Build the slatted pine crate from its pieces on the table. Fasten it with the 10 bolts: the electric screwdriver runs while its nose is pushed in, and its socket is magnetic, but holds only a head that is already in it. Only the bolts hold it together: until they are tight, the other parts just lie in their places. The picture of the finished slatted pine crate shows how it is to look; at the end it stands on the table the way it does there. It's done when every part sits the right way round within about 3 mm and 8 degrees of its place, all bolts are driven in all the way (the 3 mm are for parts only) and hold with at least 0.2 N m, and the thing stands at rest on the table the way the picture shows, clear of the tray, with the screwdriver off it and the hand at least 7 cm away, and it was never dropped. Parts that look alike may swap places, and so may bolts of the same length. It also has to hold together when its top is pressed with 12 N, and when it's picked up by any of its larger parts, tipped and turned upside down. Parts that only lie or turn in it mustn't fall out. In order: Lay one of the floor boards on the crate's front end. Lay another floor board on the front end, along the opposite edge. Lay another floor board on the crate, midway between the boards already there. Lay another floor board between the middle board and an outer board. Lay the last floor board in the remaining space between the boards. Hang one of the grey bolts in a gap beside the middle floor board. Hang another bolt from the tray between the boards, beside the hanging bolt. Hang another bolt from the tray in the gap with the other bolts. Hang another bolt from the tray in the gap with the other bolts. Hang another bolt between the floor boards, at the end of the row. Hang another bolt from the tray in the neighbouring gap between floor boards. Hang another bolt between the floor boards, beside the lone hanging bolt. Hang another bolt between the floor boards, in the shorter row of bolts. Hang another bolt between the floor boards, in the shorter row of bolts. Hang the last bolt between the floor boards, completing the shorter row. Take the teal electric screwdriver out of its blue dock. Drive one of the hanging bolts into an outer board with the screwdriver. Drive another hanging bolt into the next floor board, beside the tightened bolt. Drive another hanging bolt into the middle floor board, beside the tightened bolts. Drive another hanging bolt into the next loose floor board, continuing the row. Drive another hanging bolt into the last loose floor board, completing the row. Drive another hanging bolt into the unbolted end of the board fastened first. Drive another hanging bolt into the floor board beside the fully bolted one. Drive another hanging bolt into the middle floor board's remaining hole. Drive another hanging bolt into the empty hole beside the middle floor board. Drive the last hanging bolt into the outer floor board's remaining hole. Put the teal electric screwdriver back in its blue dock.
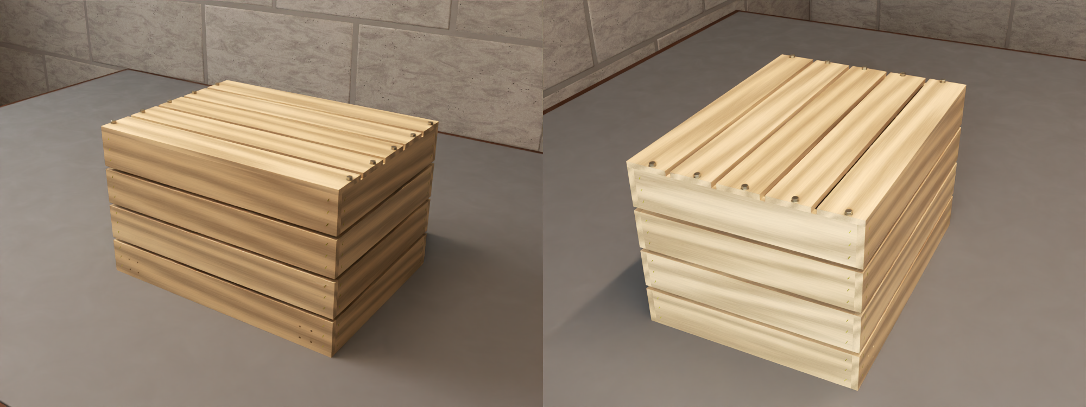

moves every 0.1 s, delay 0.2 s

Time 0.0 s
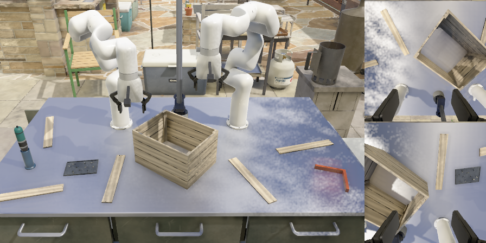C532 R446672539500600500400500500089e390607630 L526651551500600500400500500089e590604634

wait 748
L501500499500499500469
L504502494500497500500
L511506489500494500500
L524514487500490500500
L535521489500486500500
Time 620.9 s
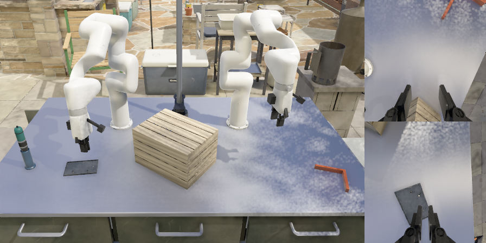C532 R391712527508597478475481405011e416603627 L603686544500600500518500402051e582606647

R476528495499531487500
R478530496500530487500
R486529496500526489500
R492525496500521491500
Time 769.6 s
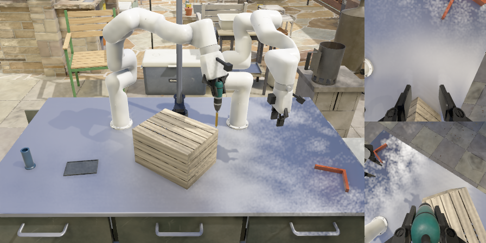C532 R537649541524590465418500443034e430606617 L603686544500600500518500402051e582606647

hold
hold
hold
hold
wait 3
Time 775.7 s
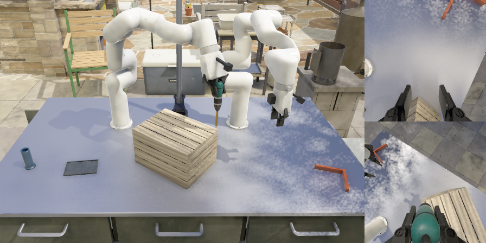C532 R537649541524590465418500443034e430606617 L603686544500600500518500402051e582606647

R499503500
R500503499
R500502499
R500501499
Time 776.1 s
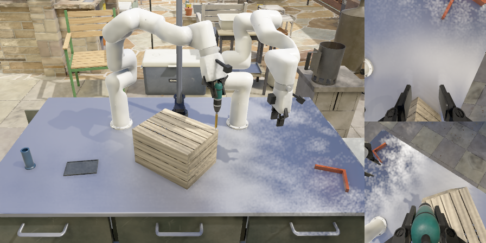C532 R536651541524590465418500443034e430606617 L603686544500600500518500402051e582606647

R500500499500499500500
R501500500
R501500501
R501500503
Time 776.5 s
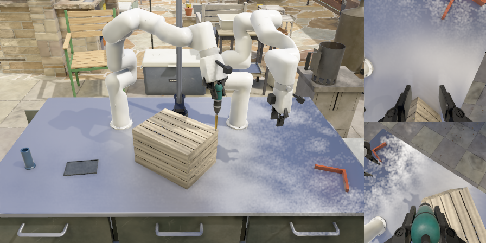C532 R536652541524590465418500442034e430606617 L603686544500600500518500402051e582606647

R500501503500500500500
R499501501
R498500499
hold
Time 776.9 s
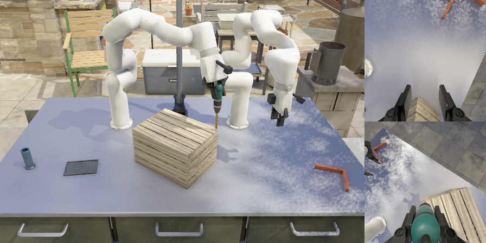C532 R537652542524590465418499442034e430606617 L603686544500600500518500402051e582606647

R500499500
R501500500
R501501500500500501500
hold
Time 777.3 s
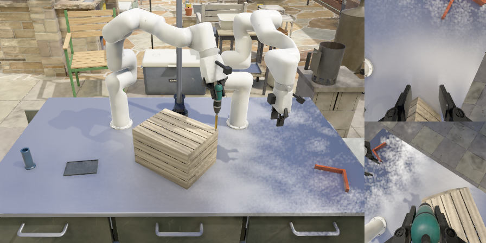C532 R537652541525590465418500443034e430606617 L603686544500600500518500402051e582606647

hold
hold
hold
hold
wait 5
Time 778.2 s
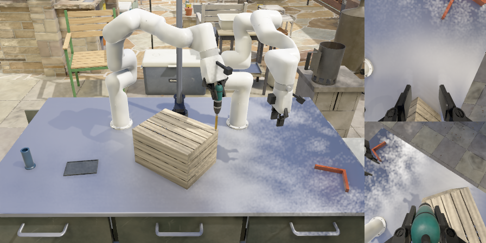C532 R537653541524591465418500442034e430606617 L603686544500600500518500402051e582606647

hold
hold
hold
hold
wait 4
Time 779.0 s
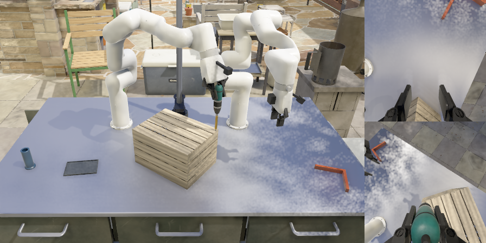C532 R537653541524591465418500443034e430606617 L603686544500600500518500402051e582606647

hold
hold
hold
hold
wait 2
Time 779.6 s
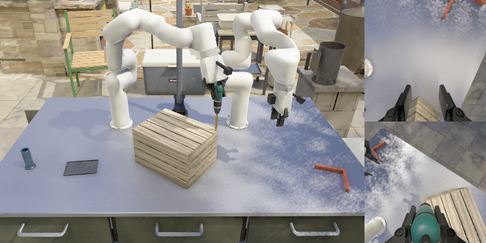C532 R537653541524591465418500443034e430606617 L603686544500600500518500402051e582606647

hold
hold
hold
hold
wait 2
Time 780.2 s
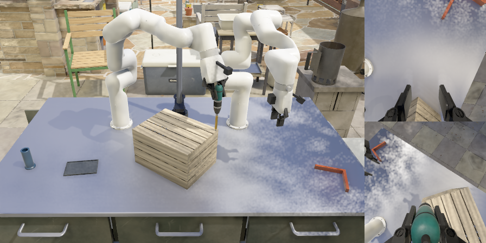C532 R537653541524591465418500443034e430606617 L603686544500600500518500402051e582606647

hold
hold
hold
hold
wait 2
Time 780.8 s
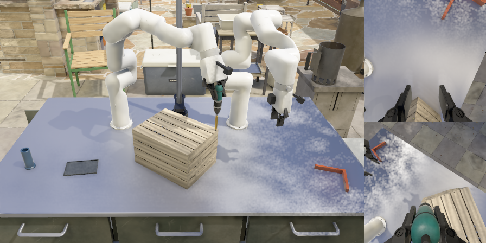C532 R537653541524591465418500443034e430606617 L603686544500600500518500402051e582606647

hold
hold
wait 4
R500501500
R500504500
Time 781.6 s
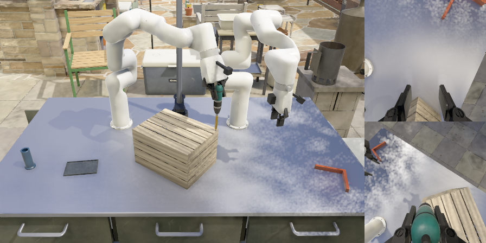C532 R537653541524591465418500443034e430606617 L603686544500600500518500402051e582606647

R500506500
R500506500
R500509499
R500510499
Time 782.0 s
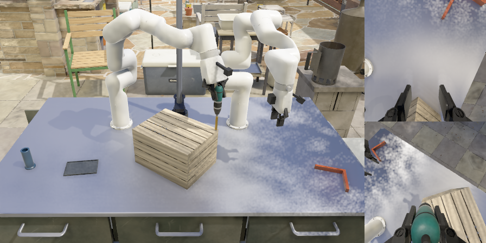C532 R537654541524591465418500442034e430606617 L603686544500600500518500402051e582606647

hold
hold
R500508500
hold
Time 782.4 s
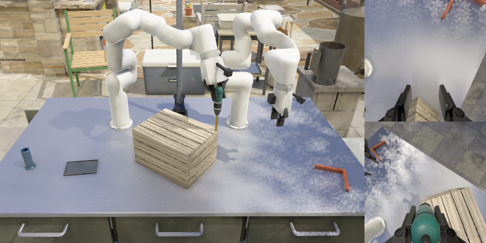C532 R537655541524591465418500442034e431606616 L603686544500600500518500402051e582606647

hold
hold
hold
hold
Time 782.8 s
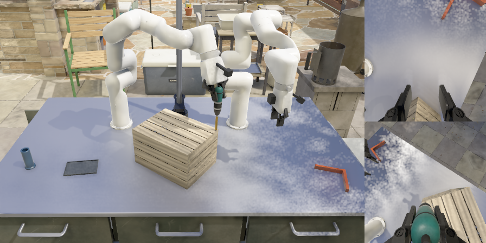C532 R537655541524591465418499442034e430606616 L603686544500600500518500402051e582606647

R499508500
hold
hold
R500508500
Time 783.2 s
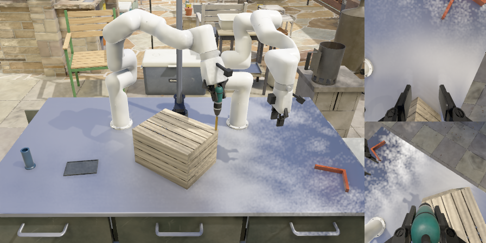C532 R537655541524591465418499442034e430606617 L603686544500600500518500402051e582606647

hold
hold
hold
hold
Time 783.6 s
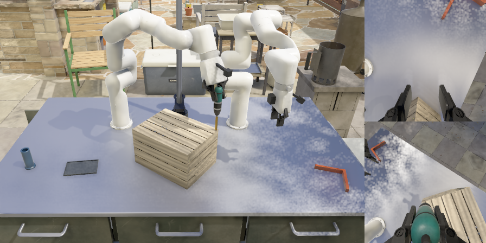C532 R537655541524590465418500443034e430606617 L603686544500600500518500402051e582606647

hold
hold
hold
hold
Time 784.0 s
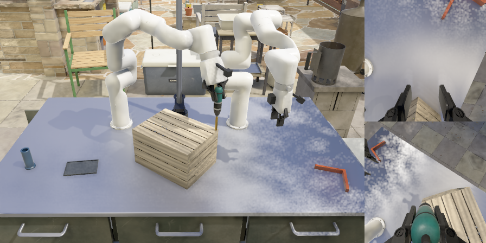C532 R537655541524590465418499443034e430606617 L603686544500600500518500402051e582606647

hold
hold
hold
R500508500
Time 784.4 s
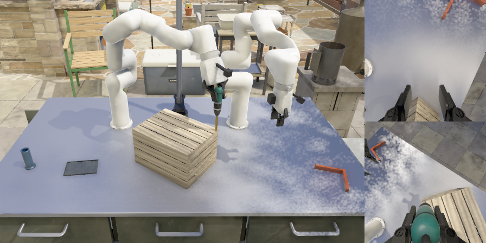C532 R537655541524590465418499443034e430606617 L603686544500600500518500402051e582606647

hold
hold
hold
R500508501
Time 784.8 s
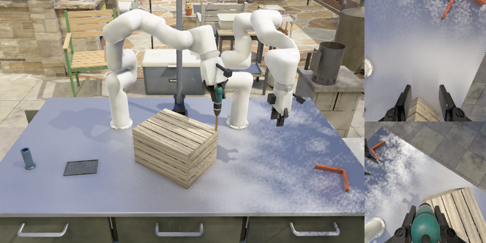C532 R537655541524590465418499443034e430606617 L603686544500600500518500402051e582606647

hold
R499508500
hold
hold
